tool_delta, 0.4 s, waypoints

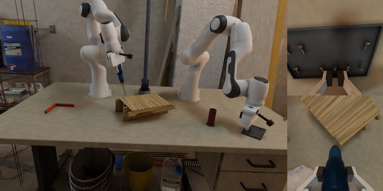R -141 243 1140, 27 96 -5, -25 2 -97, 37. L 615 494 933, 0 100 0, -70 0 -71, 9. Camera 515, 2 33 94, 100 -5 0

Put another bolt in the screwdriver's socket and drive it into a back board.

R502501500499497500490 L500500504500500500501
